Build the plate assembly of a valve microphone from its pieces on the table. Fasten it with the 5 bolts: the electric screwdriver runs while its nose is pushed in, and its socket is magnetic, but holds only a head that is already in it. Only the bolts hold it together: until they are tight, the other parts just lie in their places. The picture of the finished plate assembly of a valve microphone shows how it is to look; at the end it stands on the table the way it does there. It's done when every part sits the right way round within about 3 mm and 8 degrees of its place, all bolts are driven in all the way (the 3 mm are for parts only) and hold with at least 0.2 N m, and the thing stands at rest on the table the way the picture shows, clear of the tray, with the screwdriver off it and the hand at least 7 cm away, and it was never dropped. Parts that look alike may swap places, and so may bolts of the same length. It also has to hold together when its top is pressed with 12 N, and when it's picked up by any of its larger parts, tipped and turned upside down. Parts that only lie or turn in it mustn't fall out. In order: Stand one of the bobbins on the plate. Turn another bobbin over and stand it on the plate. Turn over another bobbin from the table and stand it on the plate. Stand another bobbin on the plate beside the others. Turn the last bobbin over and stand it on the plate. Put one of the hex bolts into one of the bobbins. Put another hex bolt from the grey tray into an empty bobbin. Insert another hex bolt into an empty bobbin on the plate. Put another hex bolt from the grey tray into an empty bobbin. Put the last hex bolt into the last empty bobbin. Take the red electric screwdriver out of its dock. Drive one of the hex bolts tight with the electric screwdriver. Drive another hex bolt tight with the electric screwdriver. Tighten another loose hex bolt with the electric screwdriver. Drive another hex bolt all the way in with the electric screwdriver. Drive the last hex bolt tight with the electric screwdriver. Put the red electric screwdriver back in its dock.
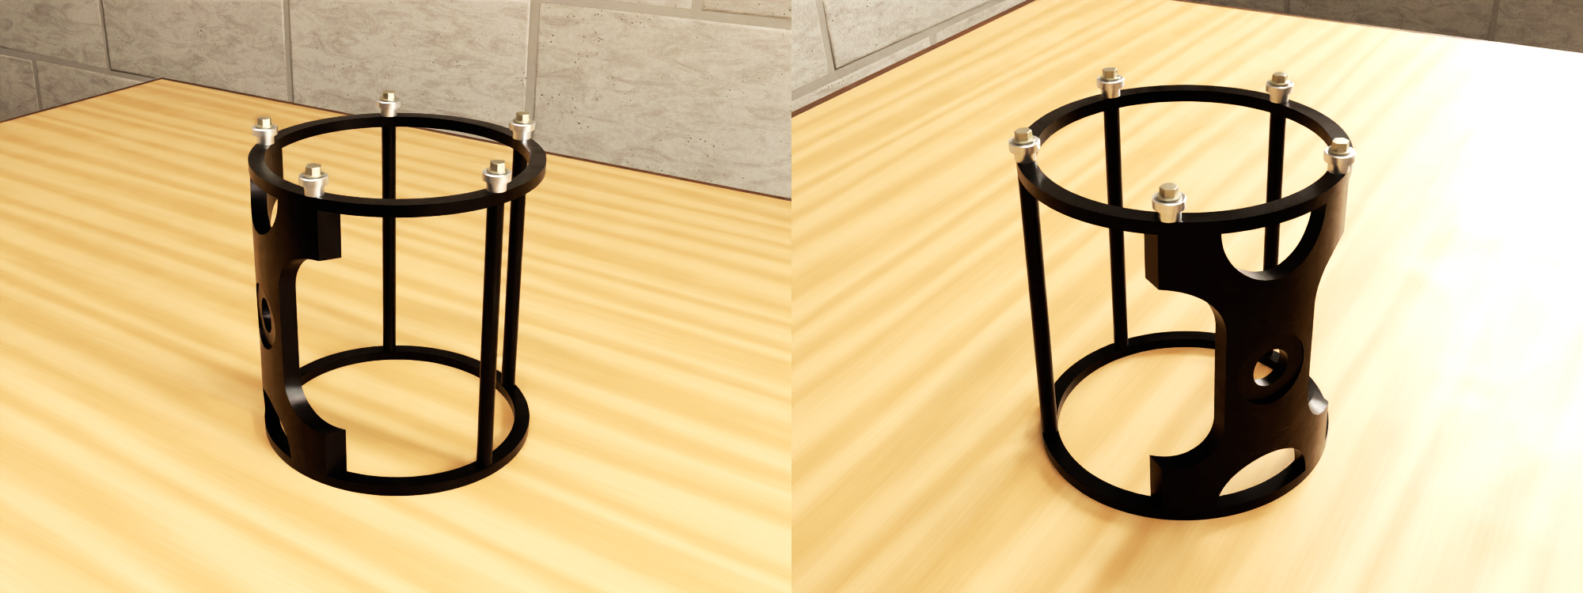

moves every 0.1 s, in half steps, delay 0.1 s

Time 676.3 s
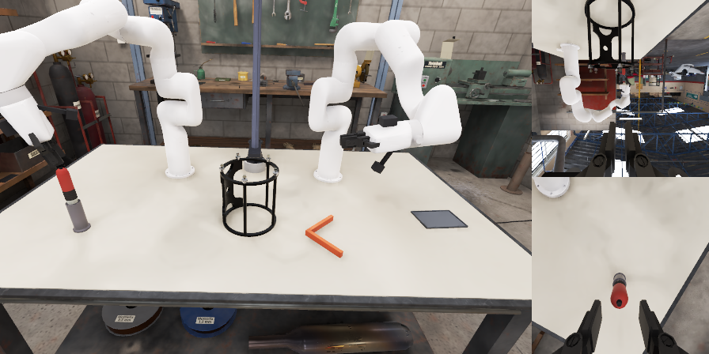C528 R360581419522597513550500413048e401503500 L558566426401515501499500400011e581501506

R504560504
R502560502
R502554498
R502538498
R500528502
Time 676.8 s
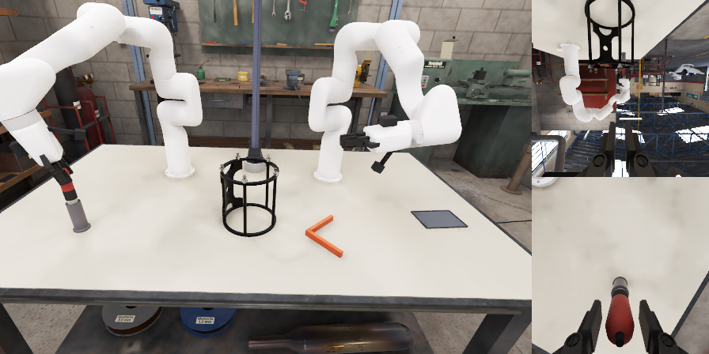C528 R361596419522597513550500413048e401504497 L558566426401515501499500400011e581501506

R500514500
hold
hold
hold
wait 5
R500500500500500500460
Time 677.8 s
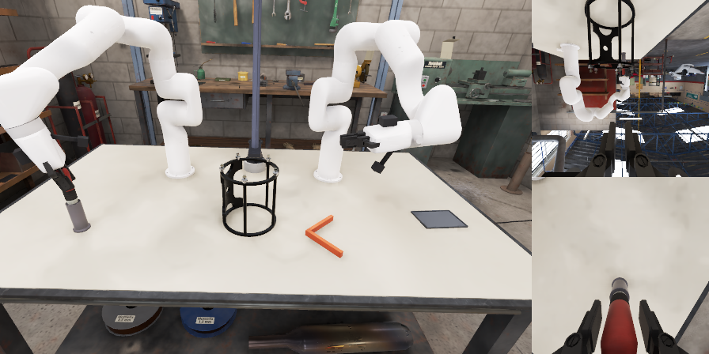C528 R361600419522597513550500413048e401504496 L558566426401515501499500400011e581501506

R500500500500500500460
R500500500500500500460
R500500500500500500460
R500500500500500500466
hold
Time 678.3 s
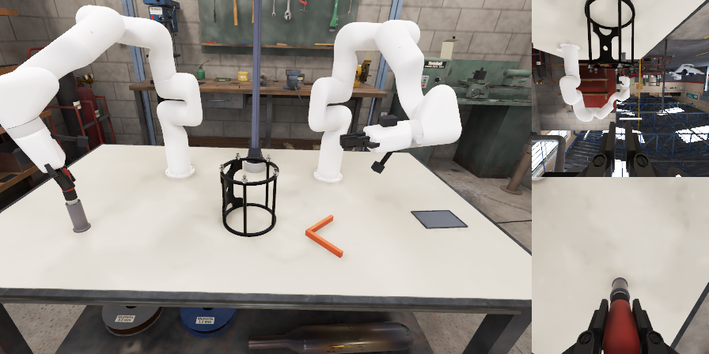C528 R361600419522597513550500413031e401504496 L558566426401515501499500400011e581501506

hold
hold
hold
hold
hold
R500500500
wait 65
L500500500500500500504
R500484500 L486504505498500500500
R500460500 L467510510494502500500
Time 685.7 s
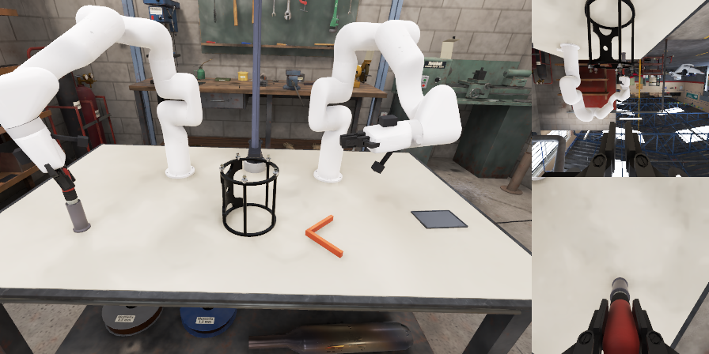C528 R361600419522597513550500413031e401504496 L558566426401515501499500400012e581501506

R500426500 L459512513480504501497
R502406500 L465508512462506503500
R504396498 L467506510450510505500
R506394496 L469506510444512502500
R518394497500500500500 L475506510444510502500
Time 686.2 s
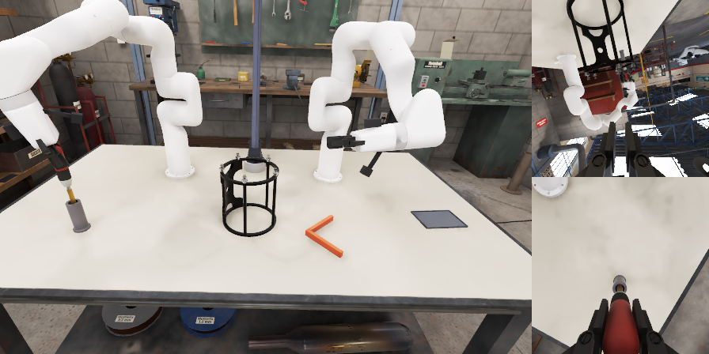C528 R362581419522597512550500413030e402502502 L548568429401513502494473404013e579501509

R530398500500502500500 L475506510444510504500
R546404503 L473508508443510506500
R558416508502502500500 L475508508445510506500
R572428507500502500500 L477508508446510504500
R582436506500504498500 L478506506443508506500
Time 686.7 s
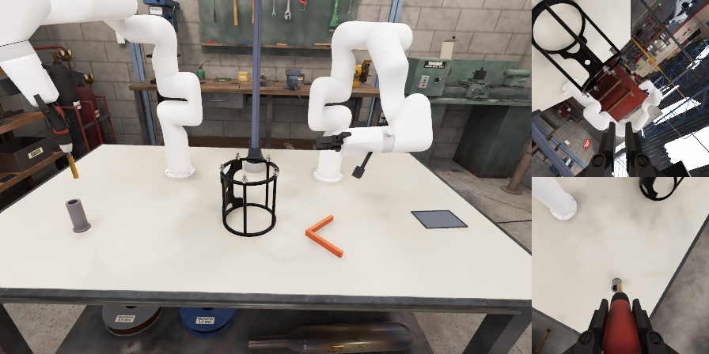C528 R371555420522597512548500412030e403501507 L541570432401511506488427432012e578501509

R590450508 L476508506443508506500
R598460509500502500500 L478510506443508506500
R603470511500504500500 L480508505443508506500
R605474513 L480508505443508508500
R603484515502504498500 L480506507443508508500
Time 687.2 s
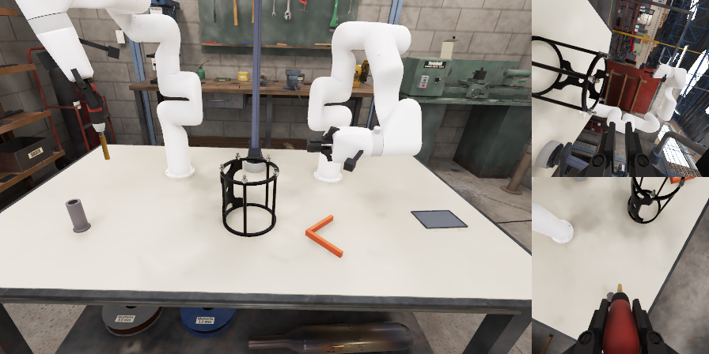C528 R397542423522597511545500411030e406500516 L535572433401509508490402481012e578501508

R603490515500504500500 L480508507443508508500
R601496513500504500500 L480508505443506508500
R602496509 L480508507445506508500
R602498509500504500500 L480508507445506508500
R603496511 L478510506445506510500
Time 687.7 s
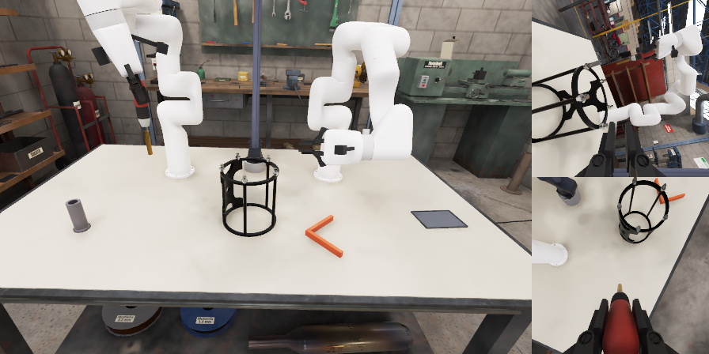C528 R425540426523597511542500409030e408500522 L530574435401506511498406535012e577501506

R603498513500504498500 L480510507445506510500
R601500511500504498500 L480510507443506508500
R603500511 L478510506443504510500
R599500511500502500500 L476510506443504512500
R584502510 L476512506443504510500
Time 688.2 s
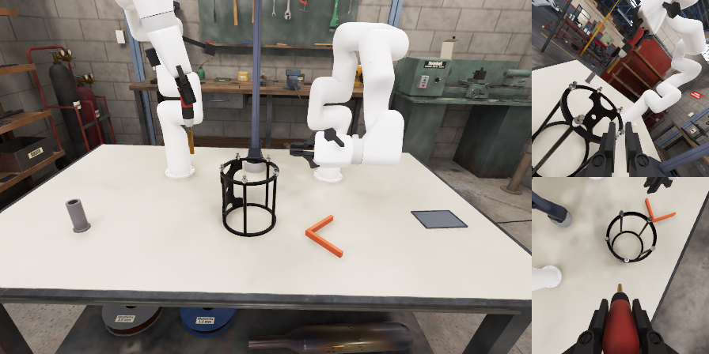C528 R454540429523597511539501408030e410500522 L523577437401503514509438578012e577502503

R570506507 L474512506443504510500
R548510503498502498500 L475516508447504510500
R528516502 L476518506451504511500
R508514499 L476520506461502509500
R502506500 L473526508472502506500
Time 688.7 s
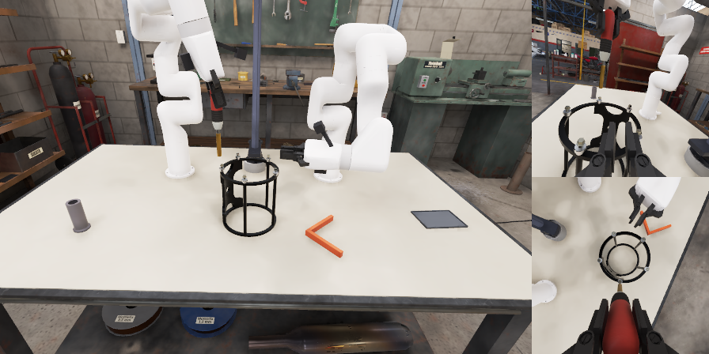C528 R470542431524597510538500407030e411500520 L517581438401501517517486598012e577503499

L478528506484500503500
L482528503
L488518501500500500500
hold
L500500498
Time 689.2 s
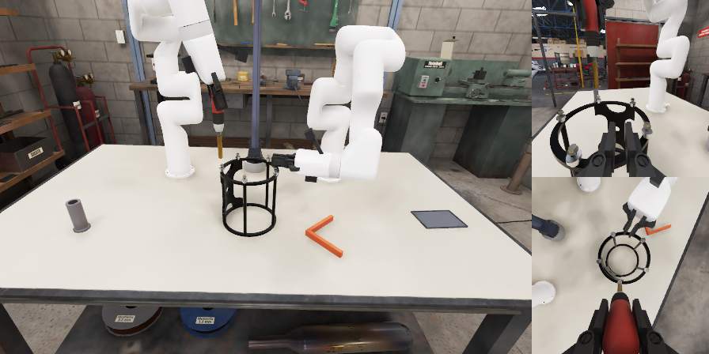C528 R471543431524597510538500407030e411500520 L511588440402500518518500598012e576504494

hold
hold
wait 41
L500504500
L500508500
L500510500
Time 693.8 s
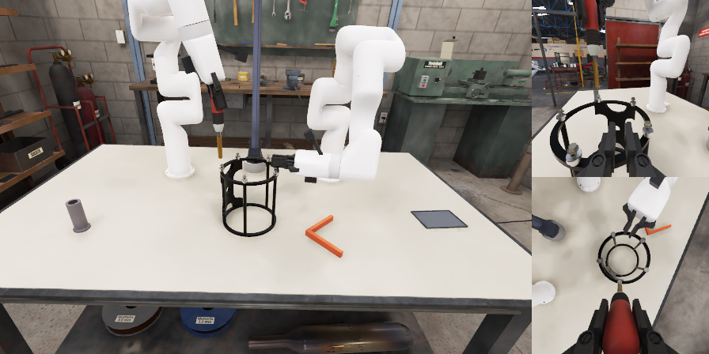C528 R471543431524597510538500407030e411500520 L511589440402500518518500598012e576504493

L500510500
L500510502
L500508502
L500510502
L500512502
